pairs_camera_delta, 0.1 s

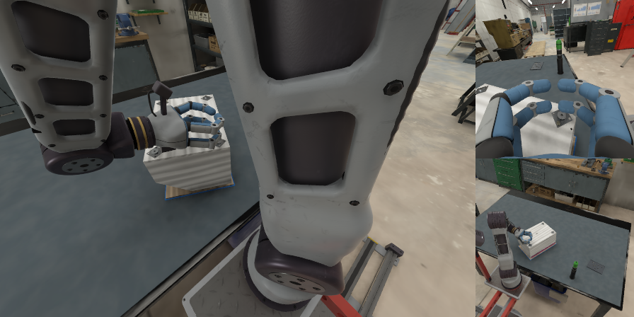R -49 -90 393, 77 -27 58, 60 62 -51, 8, tips 18 -12 130, 18 12 131, -18 12 130, -18 -12 131. Base. Camera 436, 0 -70 -72

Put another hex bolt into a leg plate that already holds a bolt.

position x=+26 y=-26 z=+12 rotation rx=+3.6 ry=+2.3 rz=+14.9 grip=-1 thumb thumb_x=+0 thumb_y=+0 thumb_z=+0 index index_x=+0 index_y=+0 index_z=+0 middle middle_x=+0 middle_y=-1 middle_z=+0 ring ring_x=+0 ring_y=+1 ring_z=+0
